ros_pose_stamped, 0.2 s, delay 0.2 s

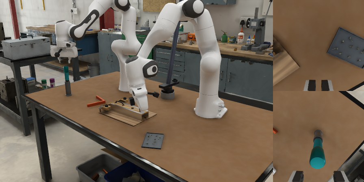R 467 -582 261, 0 0 -100, 50 -87 0, 48. L 507 223 123, -12 11 -99, 54 84 3, 9. Camera 1456 1134 686, -67 -67 -33, -70 71 -1
right_pose: {position: {x: 0.4667, y: -0.5822, z: 0.2613}, orientation: {x: -0.966, y: -0.258, z: -0.002, w: 0.001}}
right_gripper: {position: 0.0480}
left_pose: {position: {x: 0.5072, y: 0.2233, z: 0.1234}, orientation: {x: -0.279, y: -0.957, z: -0.039, w: 0.073}}
left_gripper: {position: 0.0090}

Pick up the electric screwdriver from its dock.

right_pose: {position: {x: 0.4666, y: -0.5823, z: 0.2614}, orientation: {x: -0.966, y: -0.258, z: -0.002, w: 0.001}}
left_pose: {position: {x: 0.5367, y: 0.3124, z: 0.1232}, orientation: {x: -0.149, y: -0.989, z: -0.008, w: 0.018}}
left_gripper: {position: 0.0095}
